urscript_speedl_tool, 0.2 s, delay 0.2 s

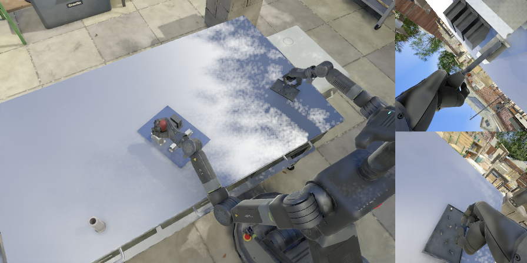R 568 1201 1007, -10 99 -4, -77 -5 64, 3, tips 17 34 107, 19 60 107, 6 43 74, -10 40 66, -21 39 60. L -172 1082 631, -100 2 -1, 0 -11 -99, 0, tips 35 -62 104, 20 -35 71, 5 -34 71, -9 -30 68, -21 -28 66. Base. Camera 1244, 4 87 50, 100 -4 0

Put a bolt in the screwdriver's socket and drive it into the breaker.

speedl(in_tool([0.000, 0.000, 0.000, 0.00, 0.00, 0.00]), a=5) # right
rq_move(248) # right
set_thumb([0.000, 0.000, 0.000]) # right
set_index([0.000, 0.000, 0.000]) # right
set_middle([0.000, 0.000, 0.000]) # right
set_ring([0.000, 0.000, 0.000]) # right
set_little([0.000, 0.000, 0.000]) # right
speedl(in_tool([0.020, -0.005, 0.007, 0.00, 0.00, 0.00]), a=5) # left
rq_move(255) # left
set_thumb([0.000, 0.000, 0.000]) # left
set_index([0.000, 0.000, 0.000]) # left
set_middle([0.000, 0.000, 0.000]) # left
set_ring([0.000, 0.000, 0.000]) # left
set_little([0.000, 0.000, 0.000]) # left
set_base([0.000, 0.000, 0.00])
